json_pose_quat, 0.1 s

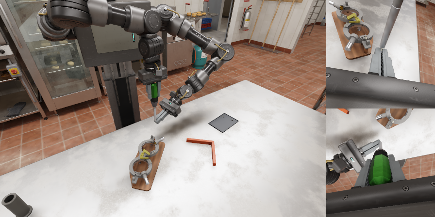R 402 80 244, 1 0 -100, 17 -99 1, 33. L 397 91 87, 31 -86 -41, -94 -34 0, 2. Base. Camera 1018 -119 642, -75 29 -59, 38 93 -2
{"right": {"position": [0.402, 0.080, 0.244], "rotation": [0.002, 0.996, 0.086, 0.004], "gripper": 0.033}, "left": {"position": [0.397, 0.091, 0.087], "rotation": [0.314, 0.686, -0.482, 0.445], "gripper": 0.002}, "base": [0.000, 0.000, 0.000]}

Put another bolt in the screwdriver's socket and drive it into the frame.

{"right": {"position": [0.401, 0.080, 0.243], "rotation": [0.002, 0.993, 0.114, 0.004], "gripper": 0.001}, "left": {"position": [0.397, 0.091, 0.088], "rotation": [0.315, 0.687, -0.481, 0.445], "gripper": 0.000}}
